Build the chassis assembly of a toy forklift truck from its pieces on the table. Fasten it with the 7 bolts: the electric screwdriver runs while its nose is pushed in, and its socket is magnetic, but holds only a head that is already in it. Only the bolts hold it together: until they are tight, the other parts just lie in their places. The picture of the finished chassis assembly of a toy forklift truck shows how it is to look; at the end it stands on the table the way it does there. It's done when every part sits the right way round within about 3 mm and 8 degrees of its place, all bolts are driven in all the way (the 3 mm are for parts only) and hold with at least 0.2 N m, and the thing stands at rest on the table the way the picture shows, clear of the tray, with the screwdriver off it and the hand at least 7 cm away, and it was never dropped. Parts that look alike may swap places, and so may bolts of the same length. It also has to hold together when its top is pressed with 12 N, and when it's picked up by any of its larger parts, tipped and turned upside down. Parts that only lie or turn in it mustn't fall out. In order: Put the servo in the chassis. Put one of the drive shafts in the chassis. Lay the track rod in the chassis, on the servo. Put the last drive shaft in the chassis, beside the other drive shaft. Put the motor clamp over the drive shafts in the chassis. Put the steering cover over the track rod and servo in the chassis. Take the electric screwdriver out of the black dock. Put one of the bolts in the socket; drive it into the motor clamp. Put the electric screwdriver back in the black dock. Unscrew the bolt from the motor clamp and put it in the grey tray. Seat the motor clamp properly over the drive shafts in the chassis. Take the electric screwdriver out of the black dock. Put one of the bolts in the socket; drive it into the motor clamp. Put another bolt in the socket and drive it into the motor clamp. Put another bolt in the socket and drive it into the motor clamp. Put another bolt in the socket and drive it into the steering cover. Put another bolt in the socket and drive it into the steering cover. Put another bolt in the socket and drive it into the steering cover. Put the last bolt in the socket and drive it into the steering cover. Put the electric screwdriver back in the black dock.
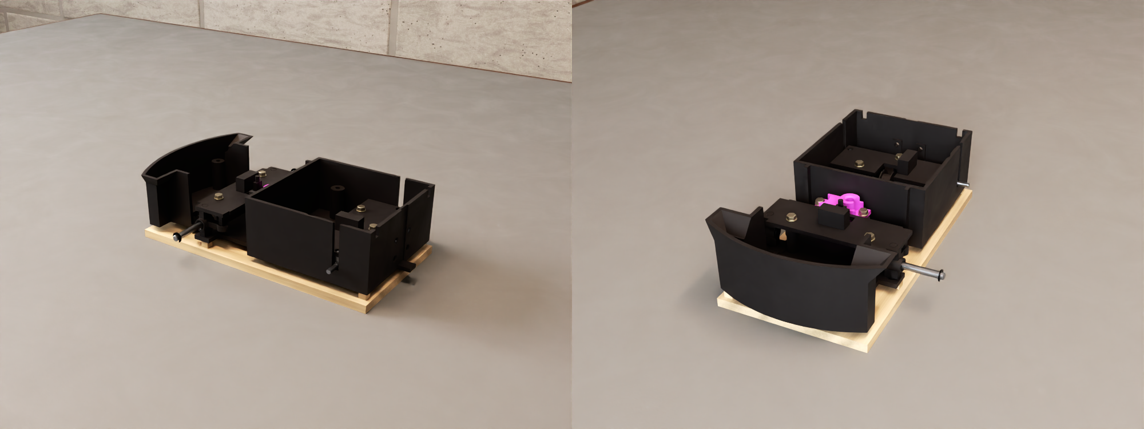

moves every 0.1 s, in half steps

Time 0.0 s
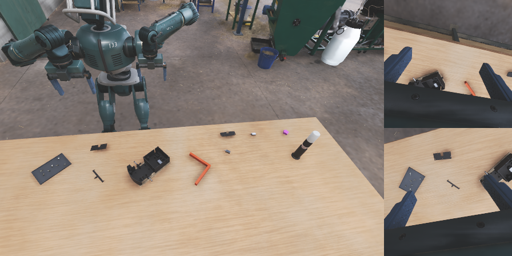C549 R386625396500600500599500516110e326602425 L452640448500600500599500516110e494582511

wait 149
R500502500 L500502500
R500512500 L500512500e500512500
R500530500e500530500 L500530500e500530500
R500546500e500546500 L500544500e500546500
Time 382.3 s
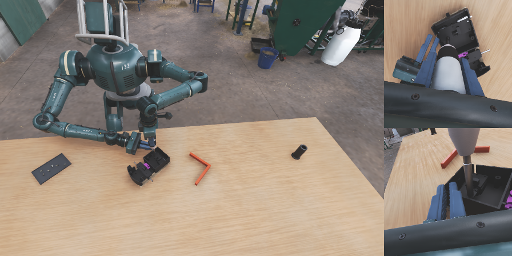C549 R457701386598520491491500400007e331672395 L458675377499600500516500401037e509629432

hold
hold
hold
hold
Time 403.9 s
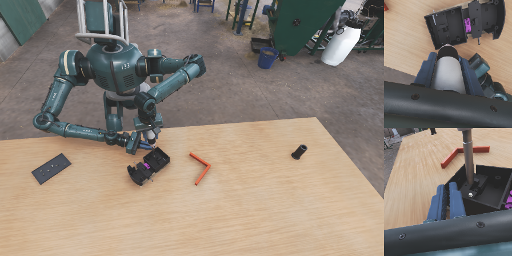C549 R457701386598520491491500400007e331672396 L458669376500600500406500466037e504609435

L496498500501608502500
L498498501501606502500
L500498500500606500500e505512497
L498498501500608500500
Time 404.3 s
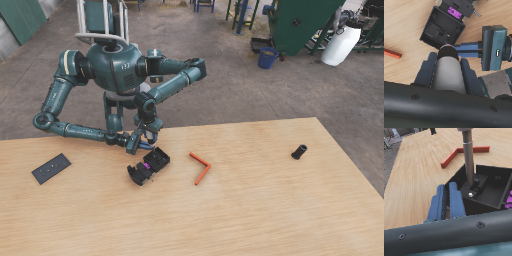C549 R457701386598520491491500400007e331672396 L458668376500600500415500552037e505613434

L496498502500608500500
L498500501500606500500e504512498
L501498502500606500500
L501498502500606500500e504508500
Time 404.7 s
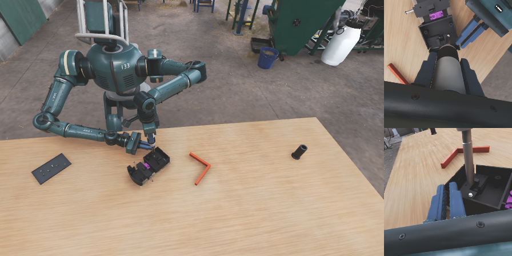C549 R457701386598520491491500400007e331672396 L457669376500600500478500598037e506616433

L501498502500606500500e503502501
L500498500500606500500
L500498500500606500500
L501500502500606500500e502510499
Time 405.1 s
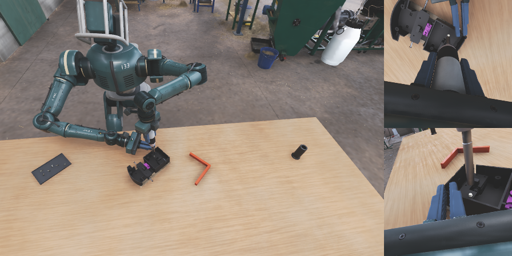C549 R457701386598520491491500400007e331672396 L457669376500600500554500584037e507618433

L501498502500606500500
L503496501502606499500
L502498499502606499500
L502500499500606500500e504508498
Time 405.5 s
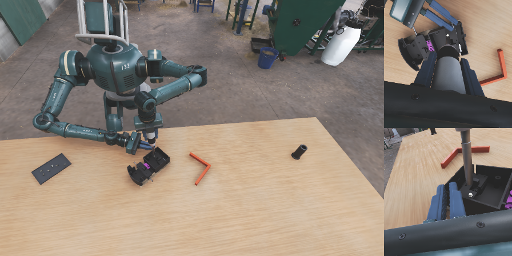C549 R457701386598520491491500400007e331672395 L457669377500600500598500520037e507621432

L502498499500600500500
L503498501500586500500
L502502499500562500500
L501510502500530500500
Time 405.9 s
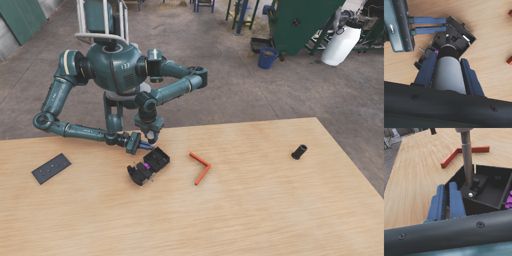C549 R457701386598520491491500400007e331672396 L458669377500600500595500468037e508623432

L499516503
L497520504
L497516504
L500508500
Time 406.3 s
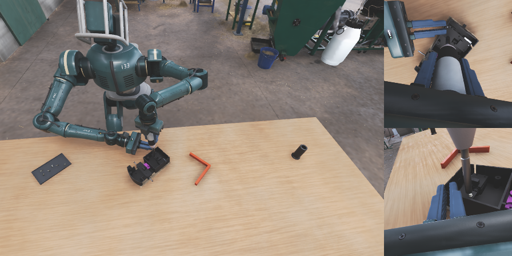C549 R457701386598520491491500400007e331672396 L457673378500600500594500465037e509625432

hold
L500498500
hold
L500498500
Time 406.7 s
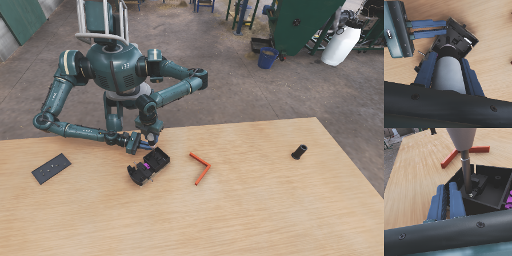C549 R457701386598520491491500400007e331672396 L458673378500600500594500465037e509625432

hold
hold
hold
hold
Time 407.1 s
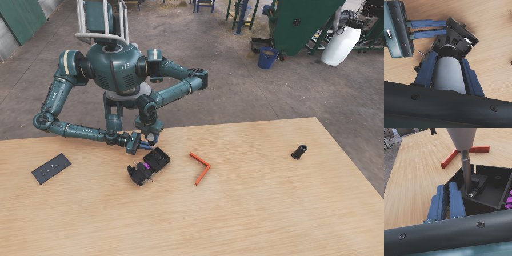C549 R457701386598520491491500400007e331672396 L458673378500600500594500465037e509625432

hold
hold
hold
hold
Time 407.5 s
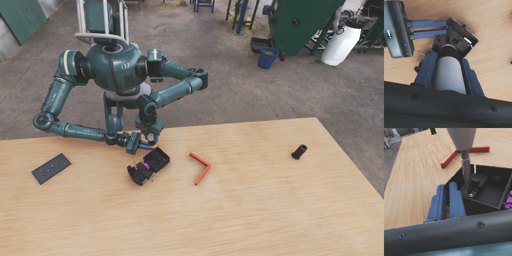C549 R457701386598520491491500400007e331672396 L458673378500600500594500465037e509625432

hold
hold
hold
hold
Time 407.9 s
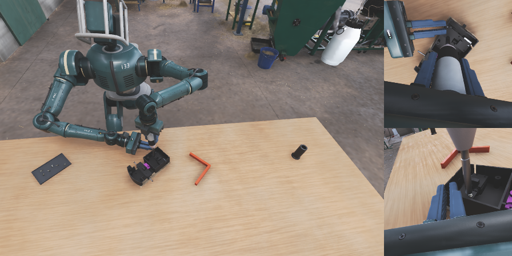C549 R457701386598520491491500400007e331672396 L458673378500600500594500465037e509625432

hold
hold
hold
hold
